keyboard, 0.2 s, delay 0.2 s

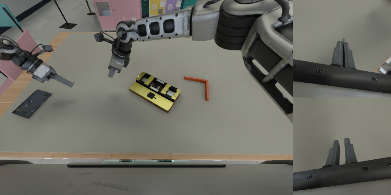R -164 352 365, -51 86 0, 0 0 100, 12. L -360 381 322, 50 86 1, 67 -39 -63, 2. Base. Head 0 57. Camera 468, 0 84 55, 100 0 0

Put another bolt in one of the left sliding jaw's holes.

R> a20 r5 s12 j4 L> d34 r5 w2 i10 e13 l4
